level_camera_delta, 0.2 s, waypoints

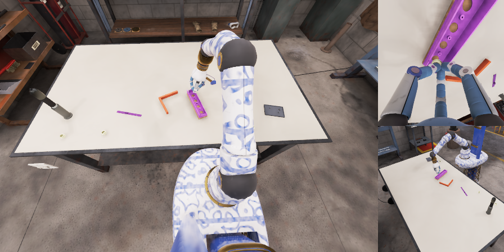R 35 624 591, -22 97 -8, -91 -23 -34, 0, tips 0 -8 146, 7 4 146, -7 4 146. Base. Camera 701, 0 88 48, 100 0 0

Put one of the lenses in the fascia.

R486507507500500502499t500504498i496496497m504496497
